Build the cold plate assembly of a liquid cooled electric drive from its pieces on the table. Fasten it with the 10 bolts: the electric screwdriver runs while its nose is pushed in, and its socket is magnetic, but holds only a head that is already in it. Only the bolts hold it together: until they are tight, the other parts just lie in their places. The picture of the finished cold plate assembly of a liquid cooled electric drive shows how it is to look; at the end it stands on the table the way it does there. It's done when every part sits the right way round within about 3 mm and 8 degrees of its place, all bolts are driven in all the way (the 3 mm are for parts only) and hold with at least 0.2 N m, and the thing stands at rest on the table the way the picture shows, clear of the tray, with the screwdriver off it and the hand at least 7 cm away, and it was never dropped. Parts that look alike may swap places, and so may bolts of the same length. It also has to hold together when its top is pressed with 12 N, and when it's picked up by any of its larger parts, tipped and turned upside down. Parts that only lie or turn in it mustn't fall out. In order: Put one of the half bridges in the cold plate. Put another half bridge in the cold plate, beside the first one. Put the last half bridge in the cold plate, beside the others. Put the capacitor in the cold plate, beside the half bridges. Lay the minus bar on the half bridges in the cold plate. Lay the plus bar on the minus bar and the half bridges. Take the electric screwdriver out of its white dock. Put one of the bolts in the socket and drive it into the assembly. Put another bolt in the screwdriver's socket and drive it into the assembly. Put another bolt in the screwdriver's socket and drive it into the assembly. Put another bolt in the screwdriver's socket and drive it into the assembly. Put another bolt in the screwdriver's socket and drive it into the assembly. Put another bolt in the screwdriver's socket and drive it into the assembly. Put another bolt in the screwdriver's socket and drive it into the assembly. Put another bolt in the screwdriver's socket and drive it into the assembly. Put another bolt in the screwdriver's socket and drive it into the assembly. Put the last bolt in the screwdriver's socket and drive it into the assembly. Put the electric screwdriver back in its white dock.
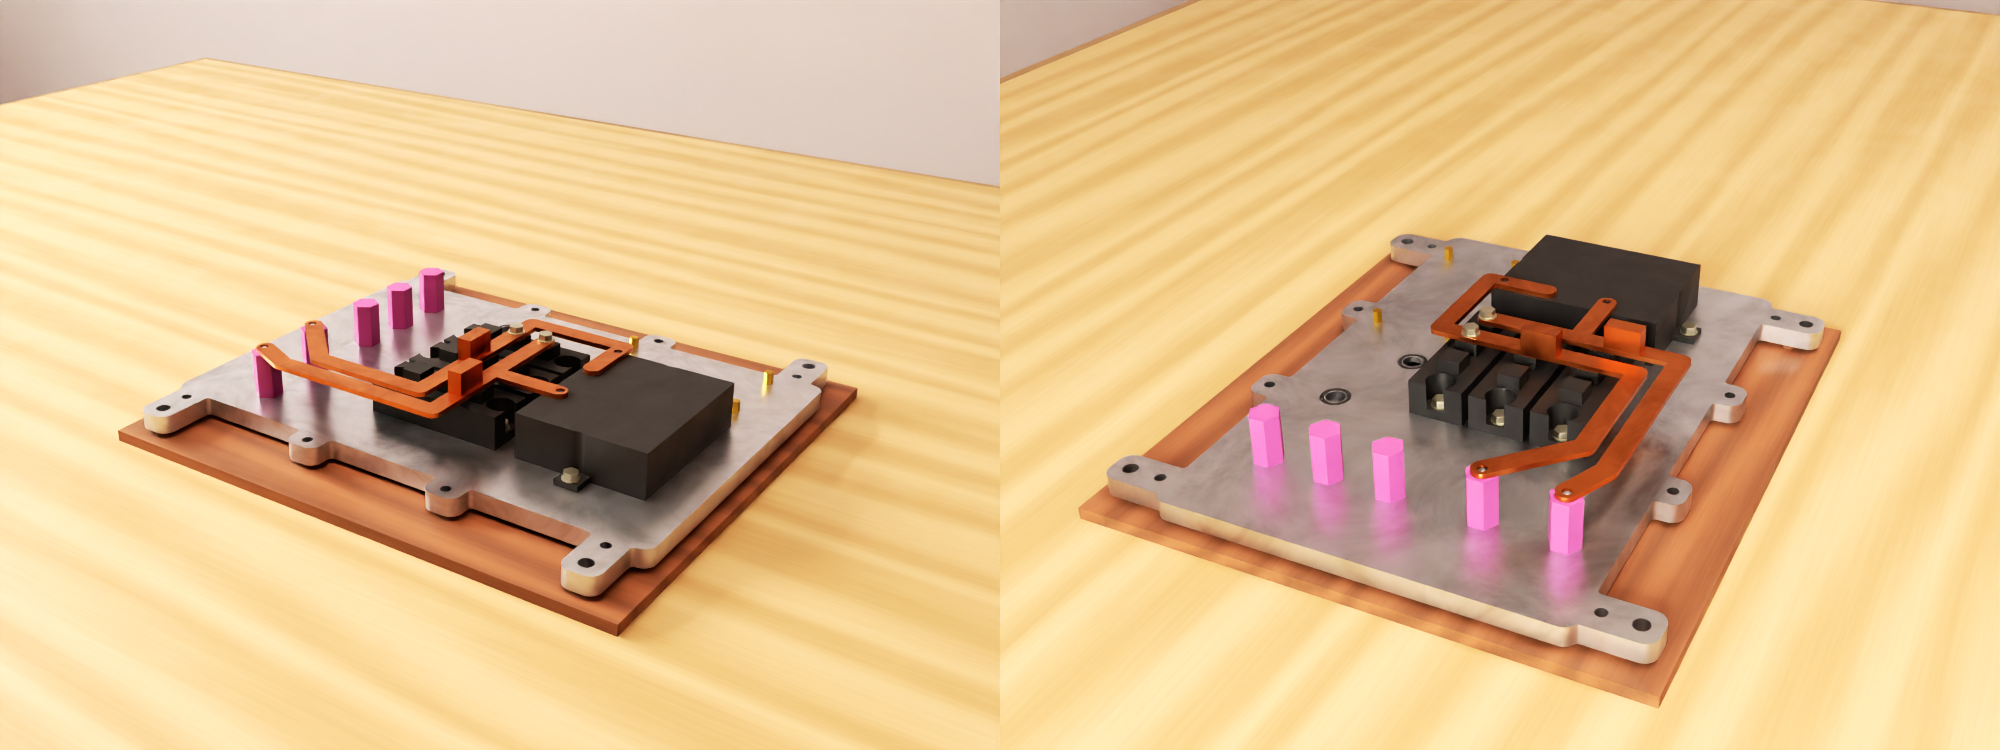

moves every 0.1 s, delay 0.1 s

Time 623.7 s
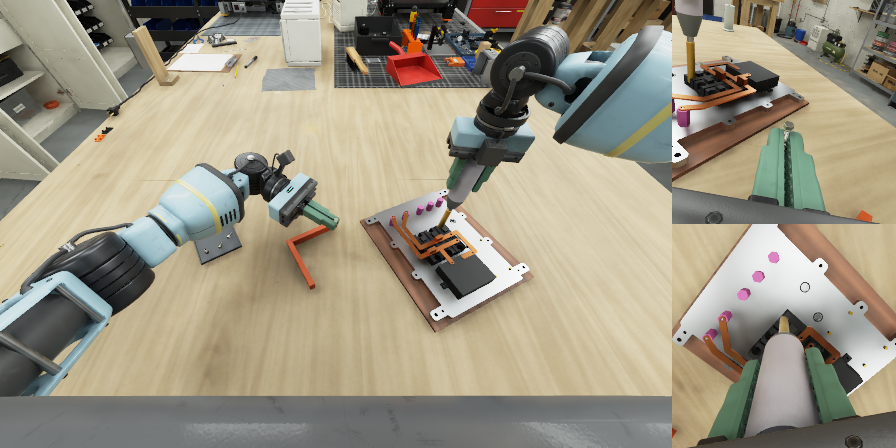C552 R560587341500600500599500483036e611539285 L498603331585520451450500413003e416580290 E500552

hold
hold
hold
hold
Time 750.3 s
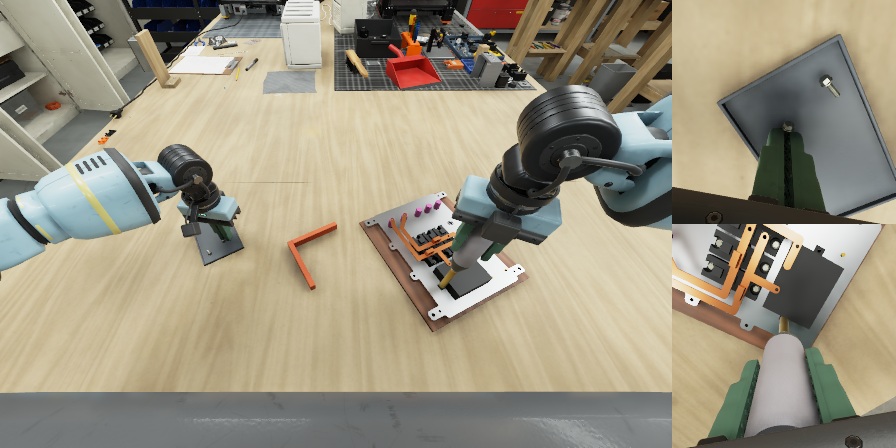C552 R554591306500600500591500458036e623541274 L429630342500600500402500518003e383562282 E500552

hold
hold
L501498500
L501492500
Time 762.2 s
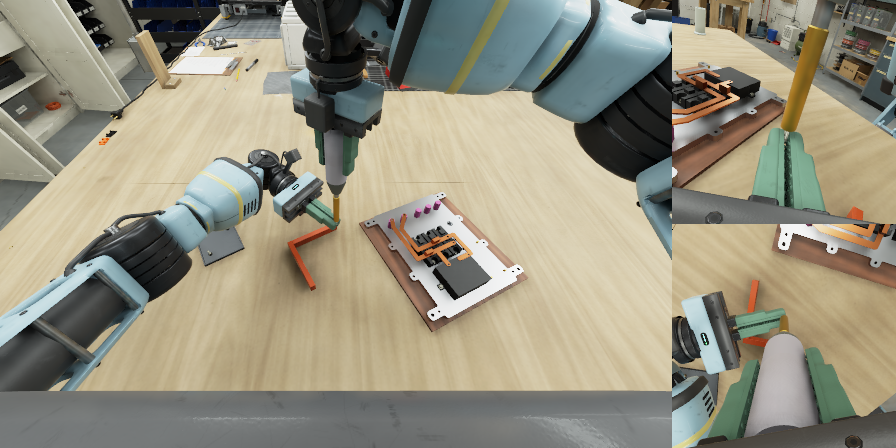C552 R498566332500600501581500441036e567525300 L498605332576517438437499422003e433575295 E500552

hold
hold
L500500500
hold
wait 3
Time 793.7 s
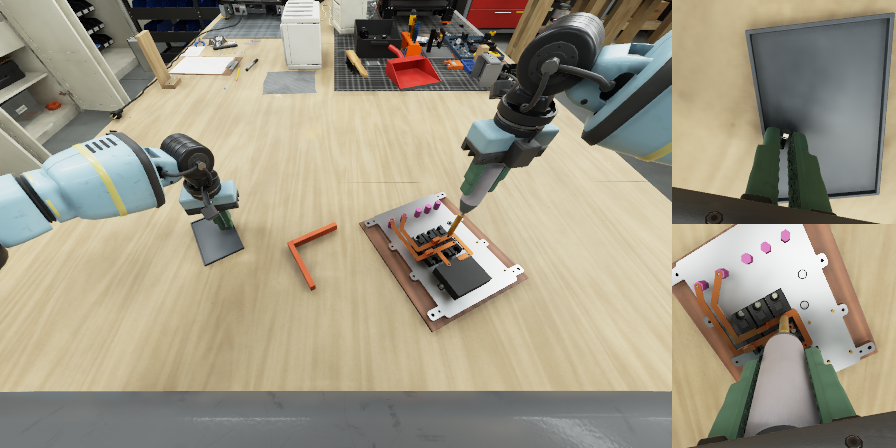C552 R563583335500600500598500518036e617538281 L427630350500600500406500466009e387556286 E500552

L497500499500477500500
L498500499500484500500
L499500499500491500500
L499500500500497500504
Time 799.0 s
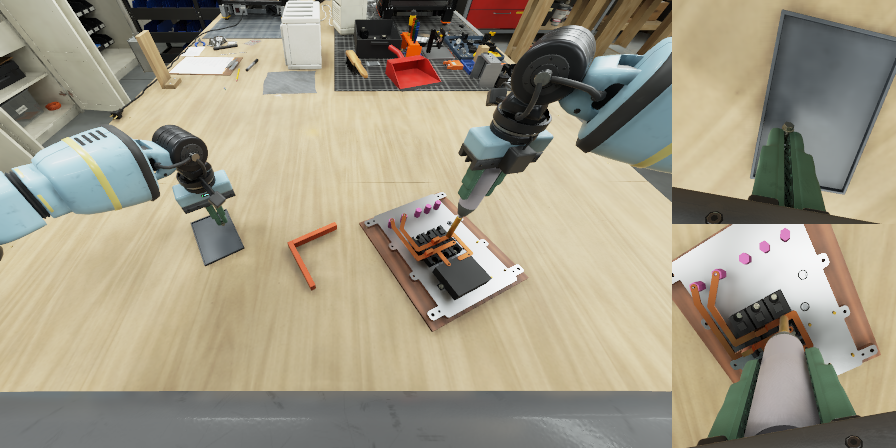C552 R563586335500600500598500518036e617540281 L425626351500600500414500449003e387555286 E500552

hold
hold
R500504500
R500505500
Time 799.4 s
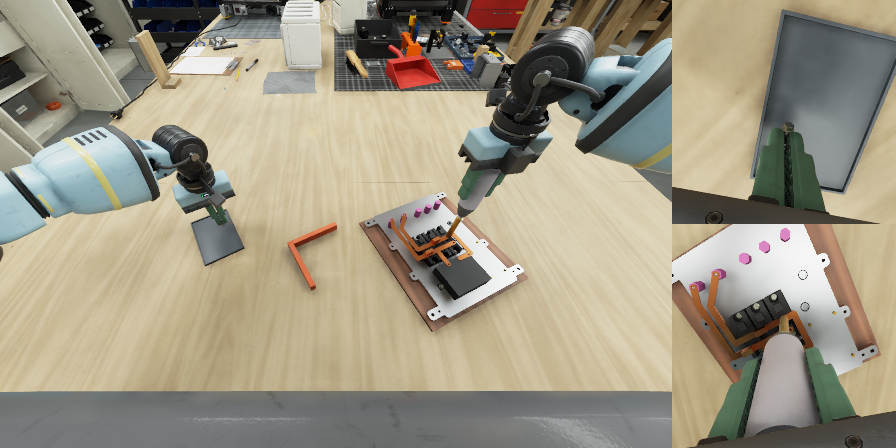C552 R563586335500600500598500518036e617540281 L425626351500600500414500449003e387555286 E500552

hold
hold
hold
hold
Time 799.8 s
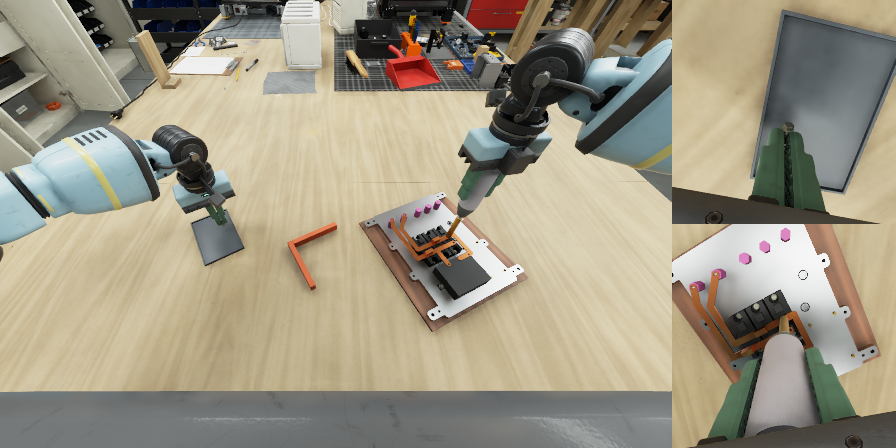C552 R563586335500600500598500518036e617540281 L425626351500600500414500449003e387555286 E500552

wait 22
R500502500 L501497500
R499498500 L502489500500500499500
R499492499 L509483498497498495500
R499487499 L525483494492494488500
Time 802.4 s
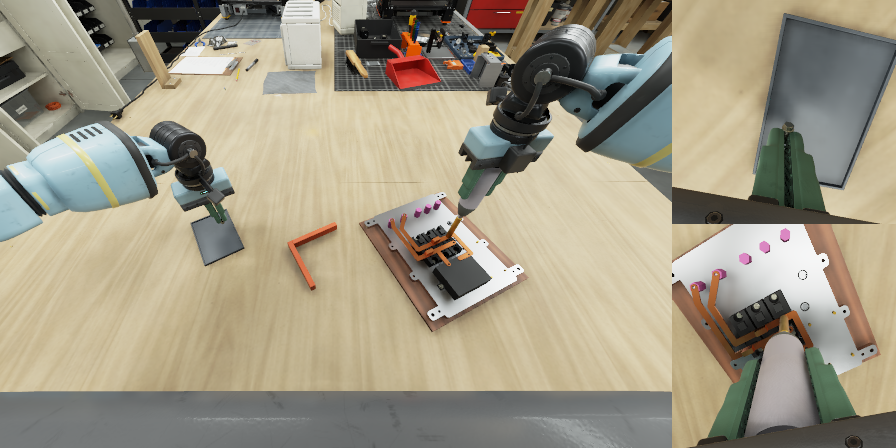C552 R563584335500600501598500518036e617539280 L428621350505600497415503447003e386553286 E500552

R496479500 L539487490488492482500
R488475500500499501500 L546491487484490478500e513508507
R477476500500497500500 L549494487482489476500
R466480500500496500500 L551495488481490475500
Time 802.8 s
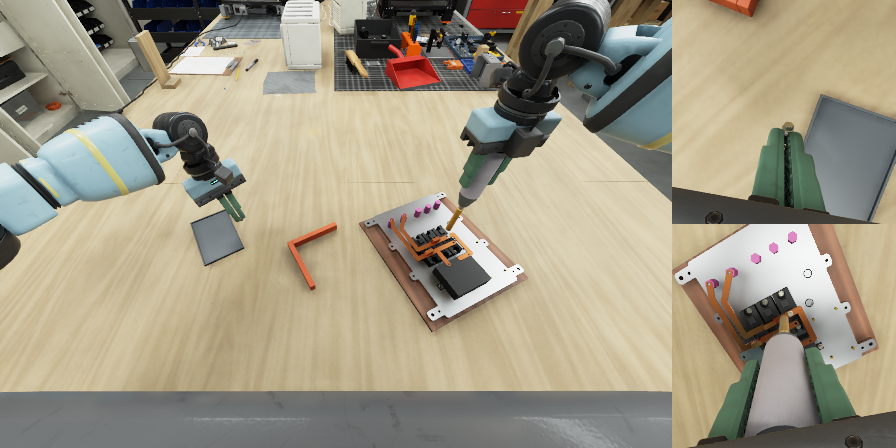C552 R558576335499600500598501520036e613536283 L445617346534592480425513435003e392557289 E500552

R458485500500495500500 L552495487480491476500
R454488498500494500500 L553494487479491477500
R452488497500494500500e468489518 L554493487479492478500
R452489497500494500500 L553492488478493479500
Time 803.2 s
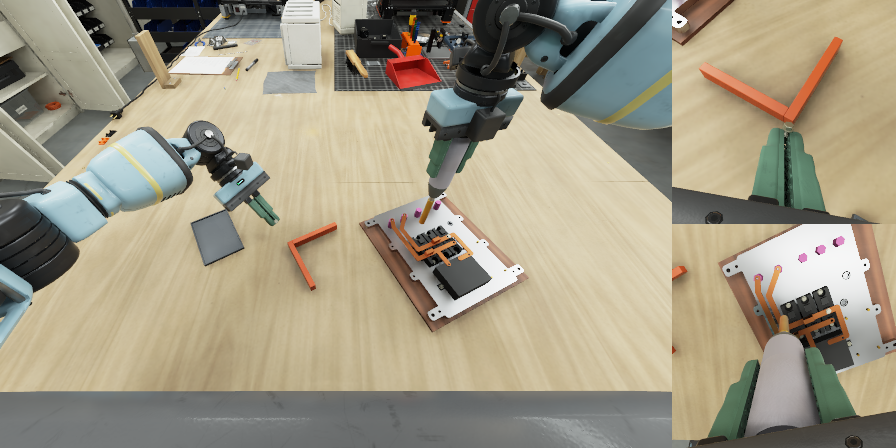C552 R536569334500600500596500529036e601532291 L471614340568561460441513420003e402566291 E500552

R452490497500495500500 L552492487477494479500
R453489497501495500500 L550492487478495480500
R454489497501494500500 L546492487480496482500
R454489497500494500500 L538491489485497487500
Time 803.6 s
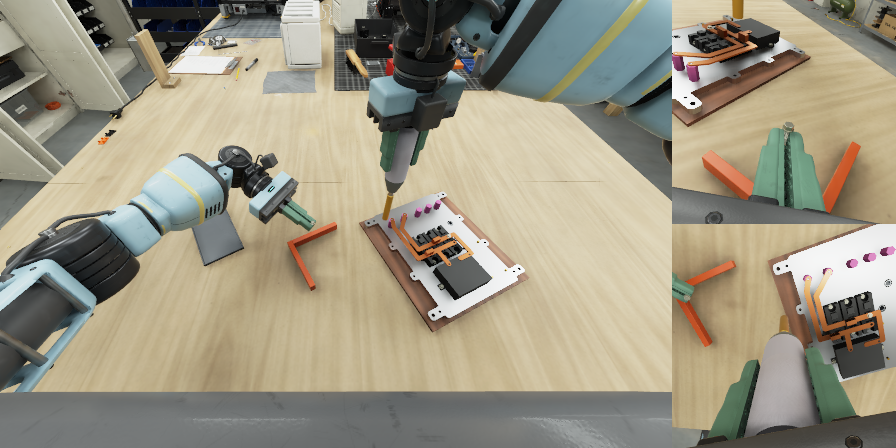C552 R516565333500600500593500537036e584528297 L492610334583525451449502414003e416577292 E500552

R455491497500495501500 L528492491490498492500e516507498
R459494498500496501500 L516494494496499496500
R468499498500497500500 L508496496
R479504499 L503497497500500500500
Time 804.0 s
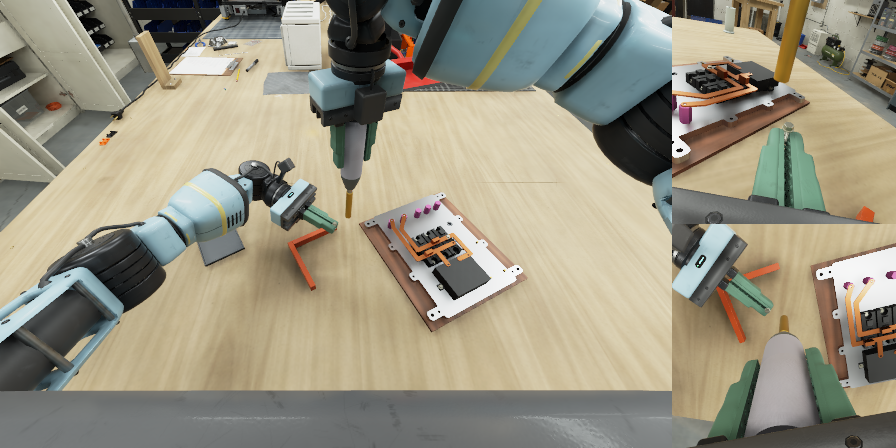C552 R501565333500600500591500542036e569527301 L498609332585518451450499413003e420580292 E500552

R488504499 L500495499
R496504499
R499503500 L500499500
L500499500
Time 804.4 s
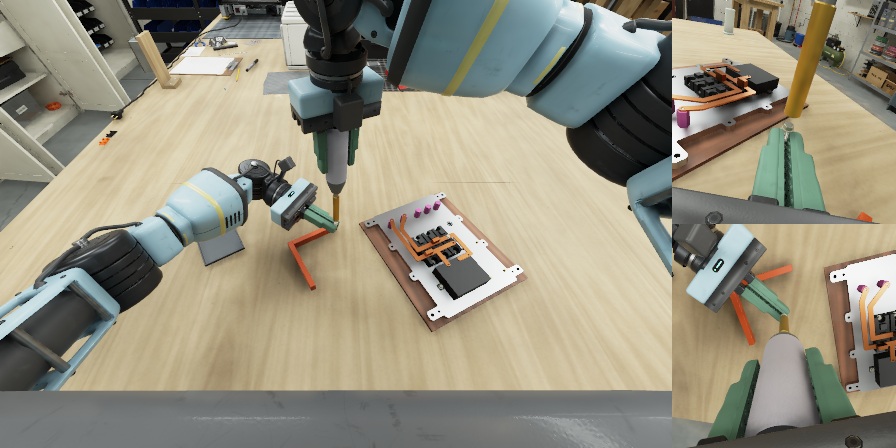C552 R498567332500600500591500542036e567527301 L498608332585518451450499413003e419580292 E500552

hold
L500500500
hold
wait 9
L500498500
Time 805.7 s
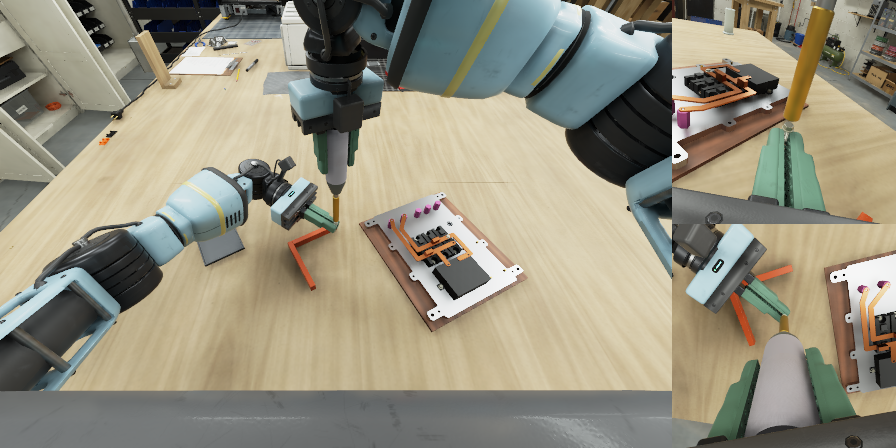C552 R498567332500600500591500542036e567528301 L498608332585518451450499413003e419580292 E500552

L500497500
L500495500
L500495499
L500495499500503500500
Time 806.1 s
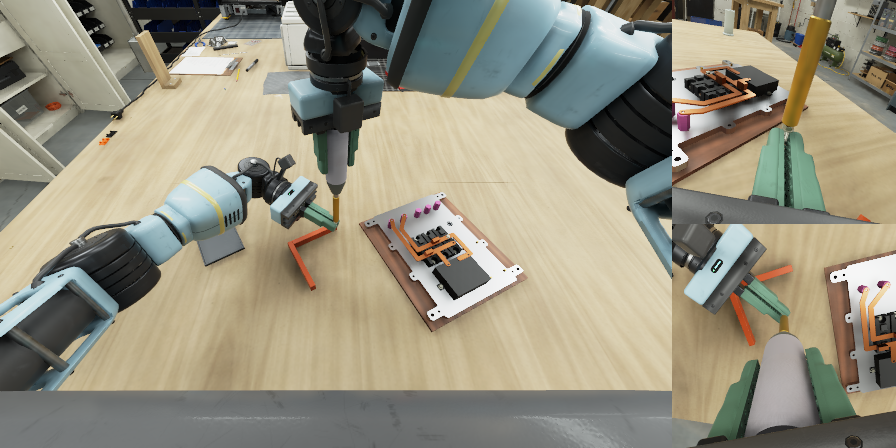C552 R498567332499600500591500542036e567528301 L498606332585518451450499414003e418579292 E500552

L499496500500507500500
L501497500500509500500
L501499500500509500500
L500499500500507500500
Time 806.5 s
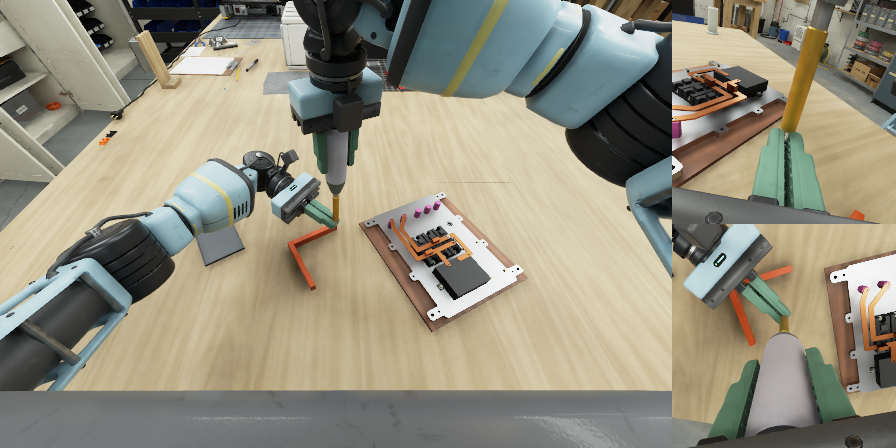C552 R498567332500600500591500542036e566527301 L498605332578518440439499420003e427576295 E500552

L500499500
hold
hold
hold
hold
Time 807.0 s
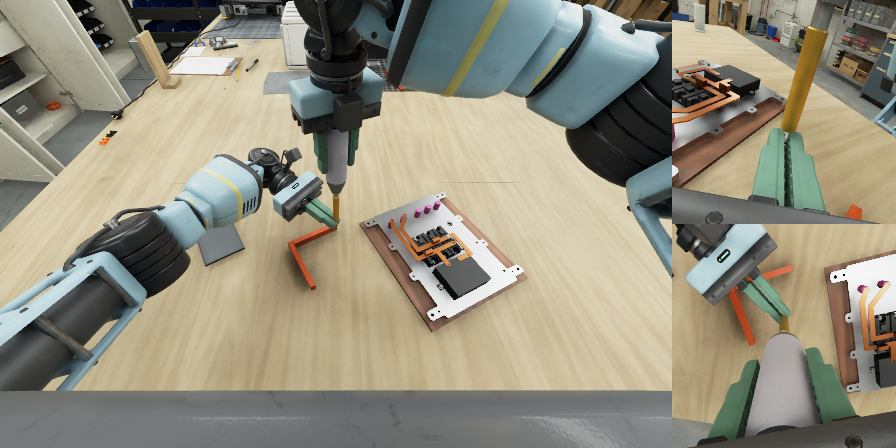C552 R498567332500600500591500542036e567527301 L498605332577518439438499421003e430575295 E500552

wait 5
L500500500500500500514
L500500500500500500509
hold
hold
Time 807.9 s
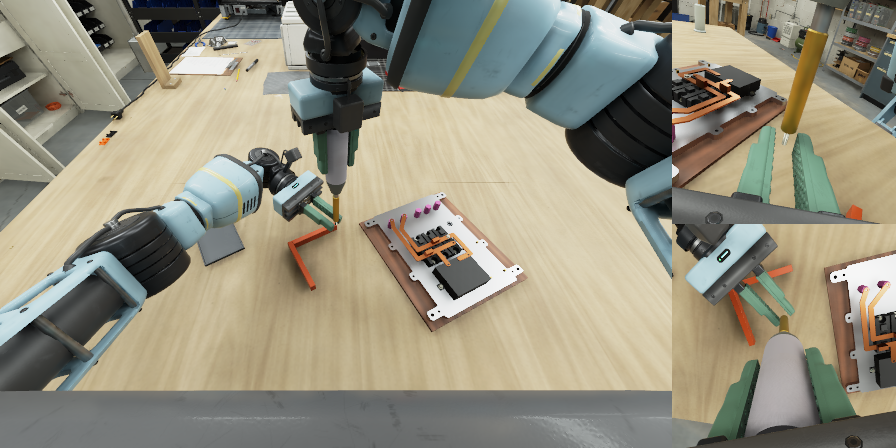C552 R498567332500600500591500542036e567528301 L498605332577518439438499421012e430575295 E500552

hold
L496501503
R501499499 L490501507
R507500499 L480499508
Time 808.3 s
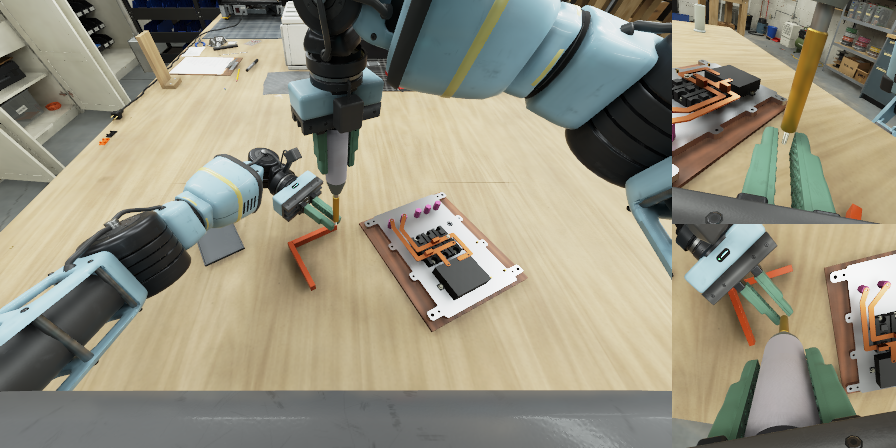C552 R498567332500600500591500542036e567528301 L496605334577518439438499421012e432574296 E500552

R516501499 L470497507
R529502499 L460494505
R539503499 L456491504
R547502500 L458491503
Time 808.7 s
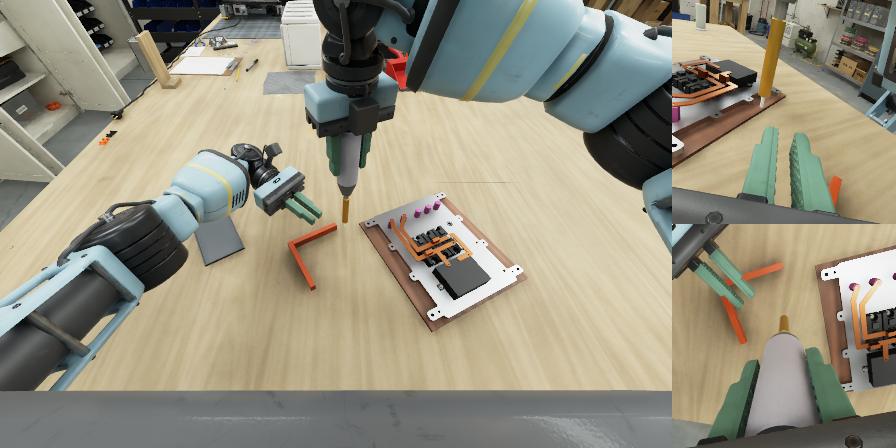C552 R507568332500600500591500542036e578529300 L483603336577518439439499421012e426572296 E500552

R550501500 L464492502
R551502500500500500500 L473494502
R551503499 L482496502
R551503499 L491498500
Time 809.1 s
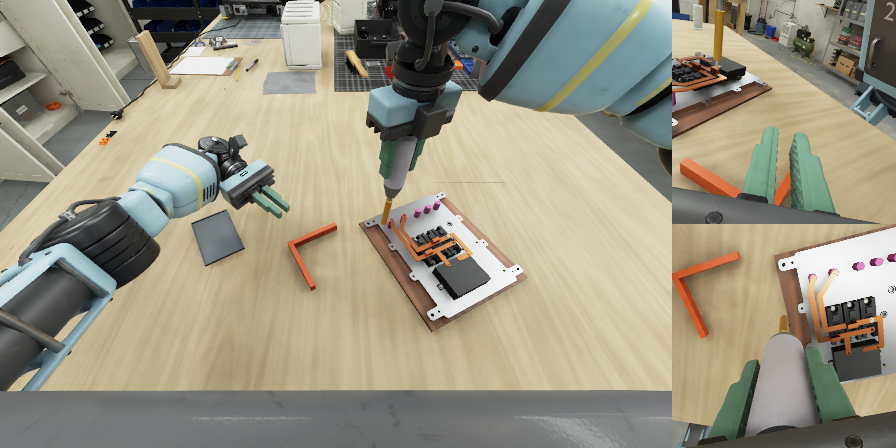C552 R531570332499600501591500542036e596532294 L468600337578518439439499421012e421570296 E500552

R551503500
R549503500
R548503499e532502478 L500500500
R544506499
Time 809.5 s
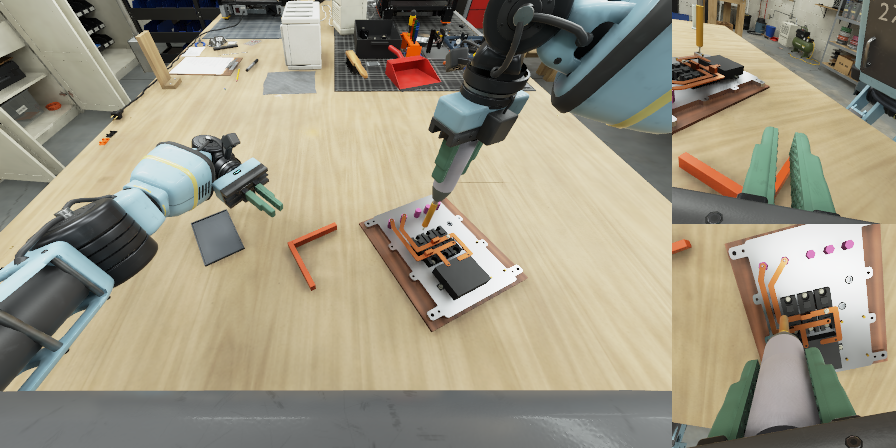C552 R550571332499600500591500542036e612534284 L467600337577518439438499421012e420570296 E500552

R539510499
R526514499
R513518499
R504516500
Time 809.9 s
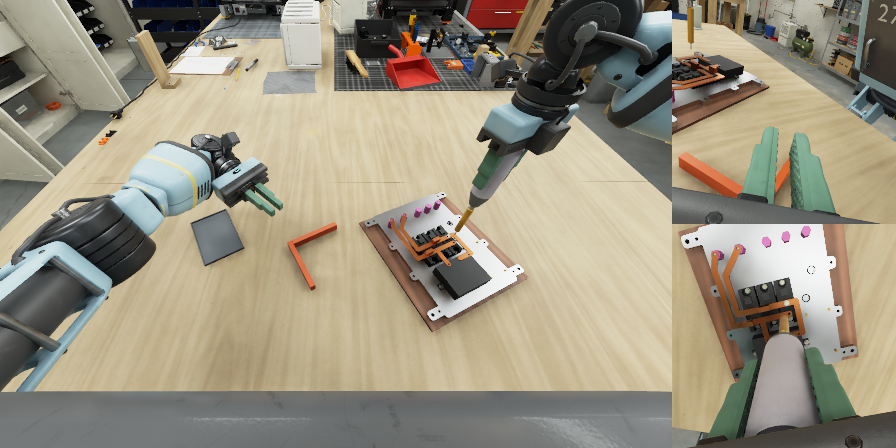C552 R565577331499600500591500542036e619537278 L467599337577518439438499421012e420569296 E500552

R501509500
R500505499
R500504499
R500502500
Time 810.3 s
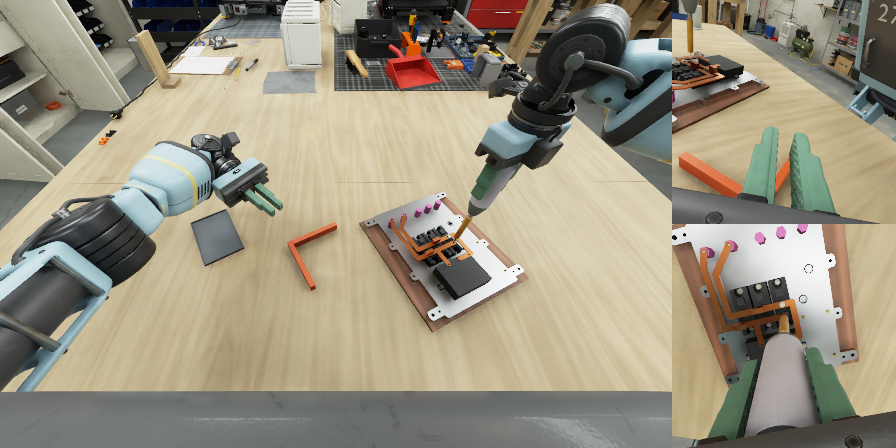C552 R565581331500600500591500542036e620539278 L467599337577518439438499421012e420569296 E500552

hold
hold
hold
hold
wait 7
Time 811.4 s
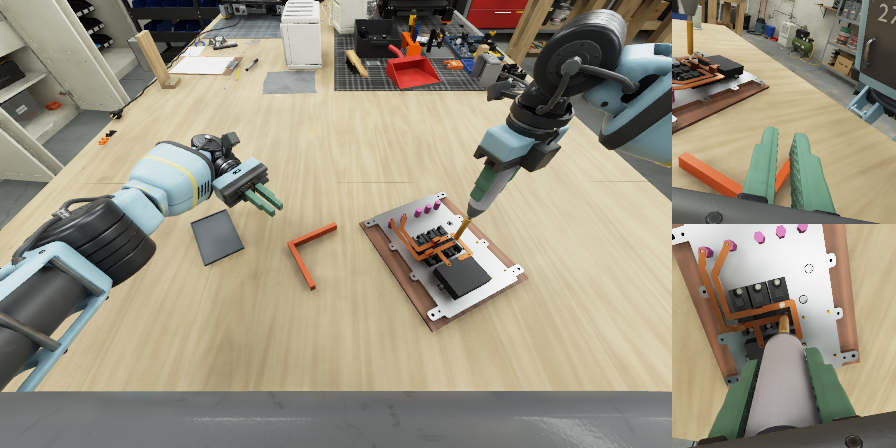C552 R565581331500600500591500542036e620539278 L467599337577518439438499421012e420569296 E500552

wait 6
R500500499
R501501499
R501502499
R500502500
hold
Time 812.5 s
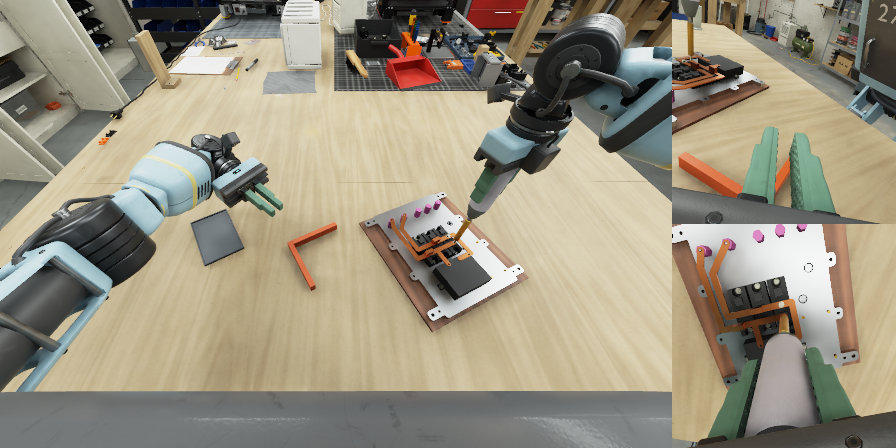C552 R565583331500600500591500542036e620539277 L467599337577518439438499421012e420569296 E500552

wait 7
R500500500
R500502500
R500504500
R500504500
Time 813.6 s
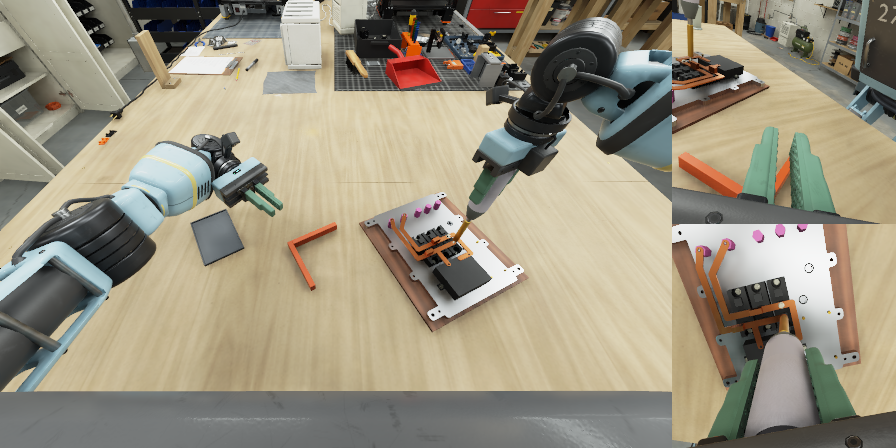C552 R565584331500600500591500542036e620540277 L467599337577518439438499421012e420569296 E500552

R500503500
R500503499
R500505499
R500506499
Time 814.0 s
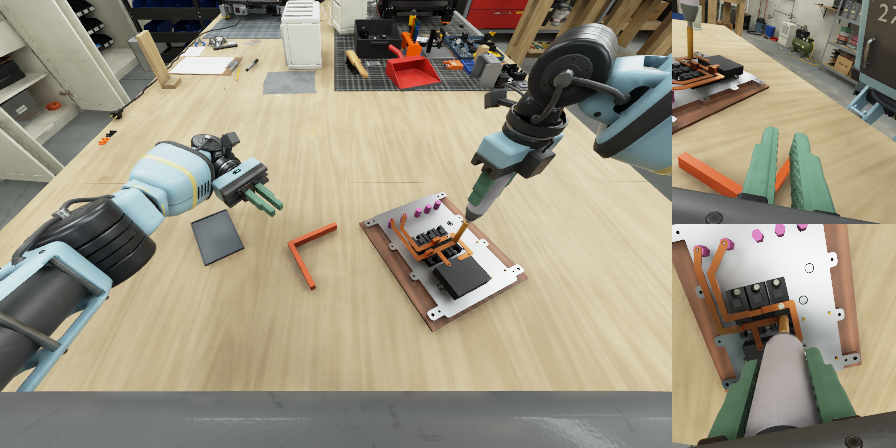C552 R565585331500600501591500542036e620540277 L467599337577518439438499421012e420569296 E500552

hold
R500505500
hold
hold
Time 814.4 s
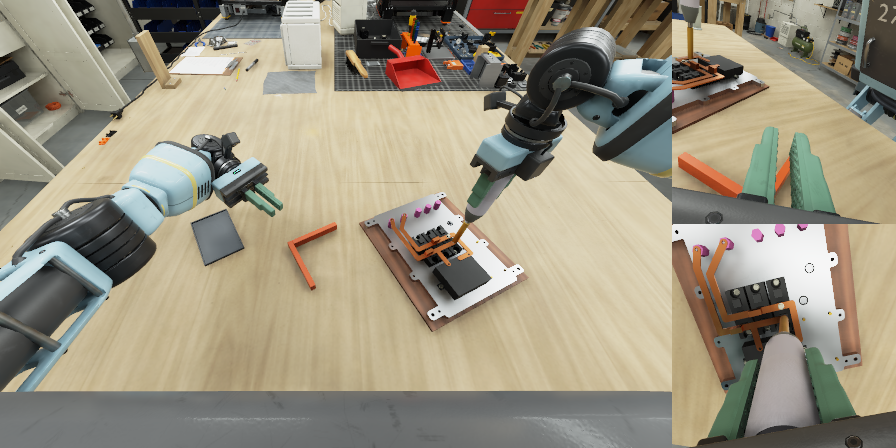C552 R565585331500600501591500542036e620541278 L467599337577518439438499421012e420569296 E500552

hold
hold
hold
R501504500
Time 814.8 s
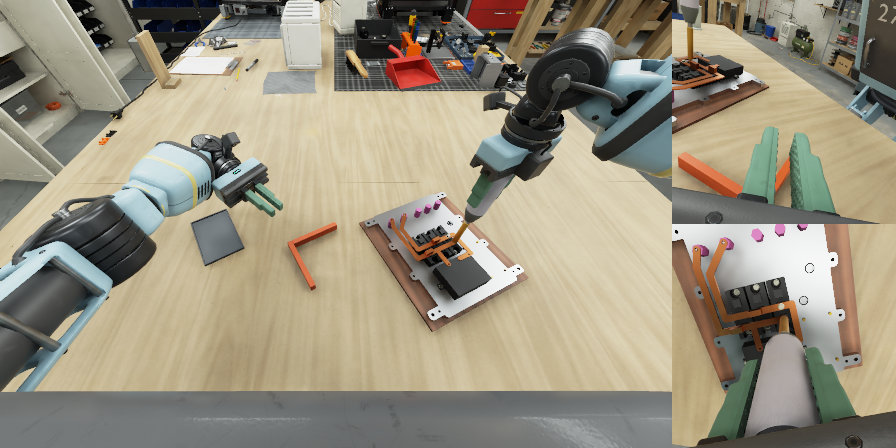C552 R565585331500600501591500542036e620541278 L467599337577518439438499421012e420569296 E500552

hold
R500505500
hold
hold
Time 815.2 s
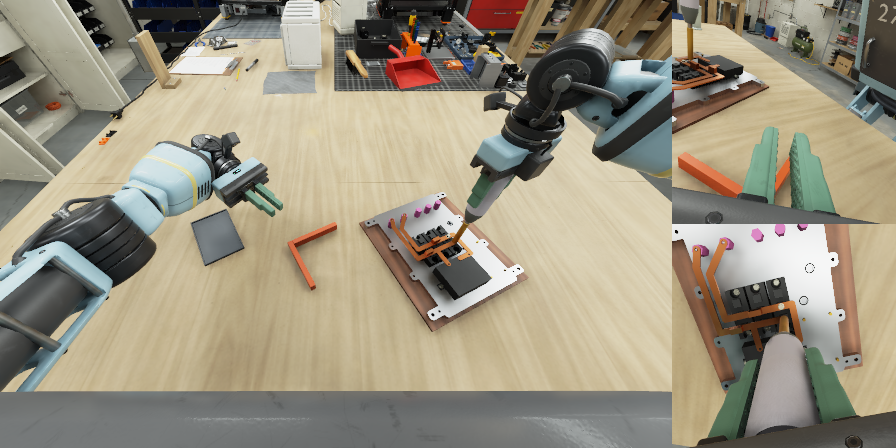C552 R565586331500600500591500542036e620541278 L467599337577518439438499421012e420569296 E500552

hold
hold
hold
R500505500
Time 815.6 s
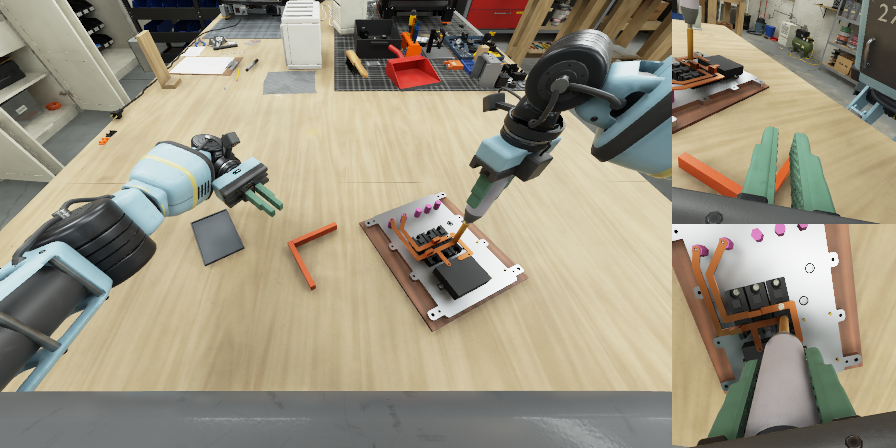C552 R565586331500600500591500542036e620541278 L467599337577518439438499421012e420569296 E500552

hold
hold
hold
hold
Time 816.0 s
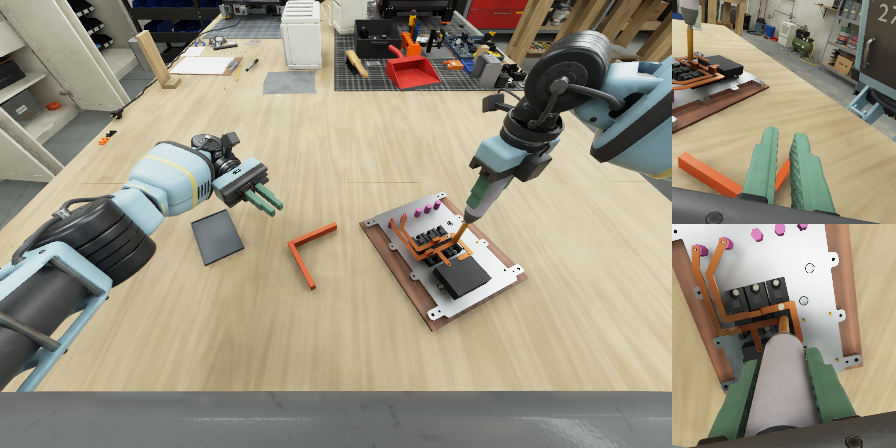C552 R565586331500600500591500542036e620541278 L467599337577518439438499421012e420569296 E500552

hold
R500505500
hold
hold
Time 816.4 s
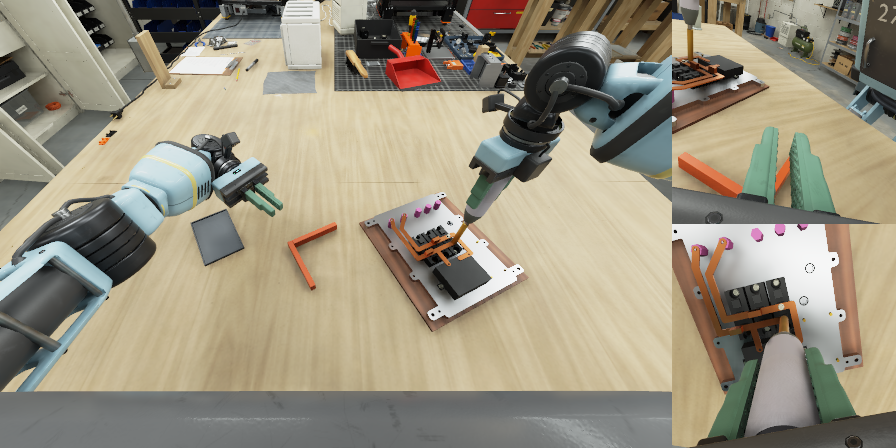C552 R565586331500600500591500542036e620541278 L467599337577518439438499421012e420569296 E500552

hold
hold
hold
hold
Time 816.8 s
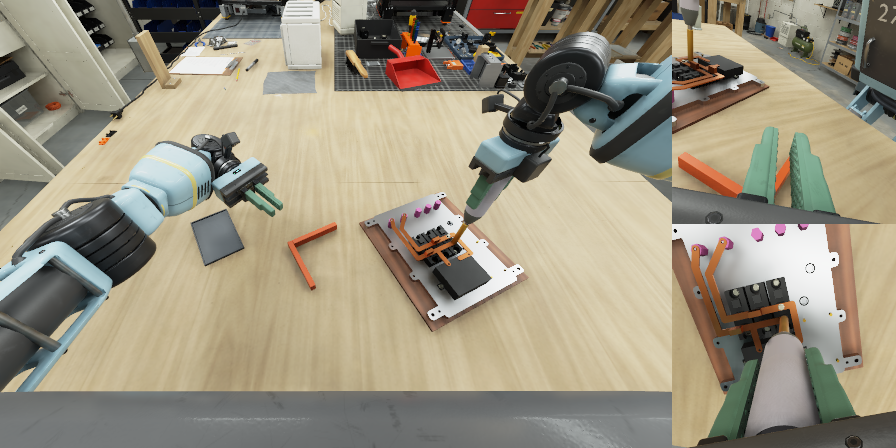C552 R565586331500600500590500543036e620541278 L467599337577518439438499421012e420569296 E500552

hold
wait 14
R500503500
R500500500
R500497499
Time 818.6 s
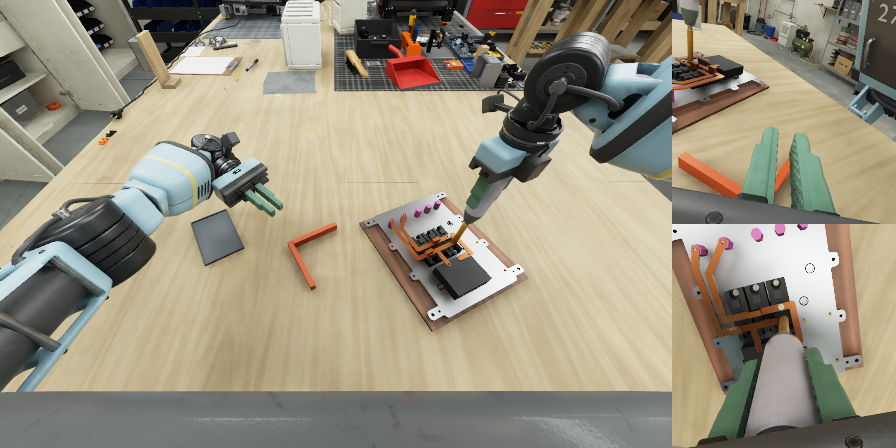C552 R565586331500600500591500542036e620541278 L467599337577518439438499421012e420569296 E500552

R500493499
R501489499
R500482499
R499479500
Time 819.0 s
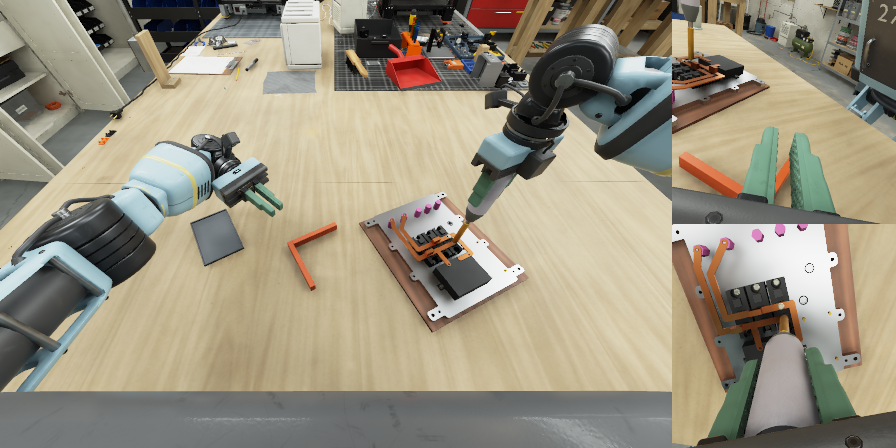C552 R566582330499600500591500542036e620539277 L467599337577518439438499421012e420569296 E500552

R500481500e498489501
R500485500
R500491500
hold
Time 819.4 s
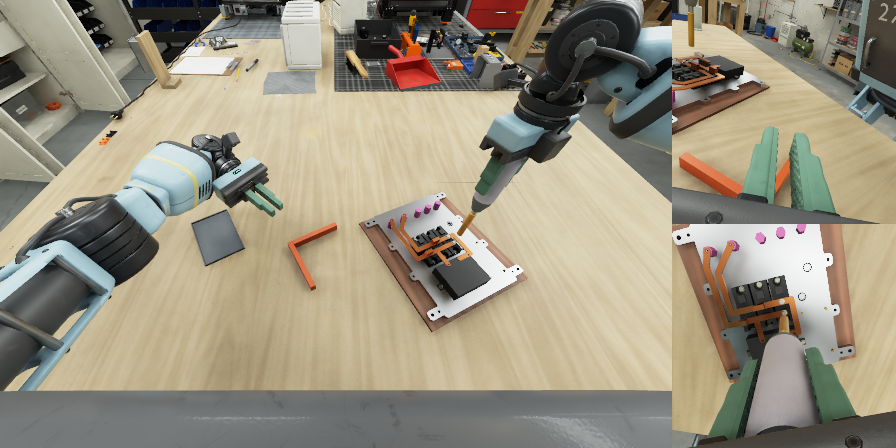C552 R565576331500600500591500542036e619537278 L467600338577518439438499421012e421569297 E500552

R500498500
hold
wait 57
E497500
E479500
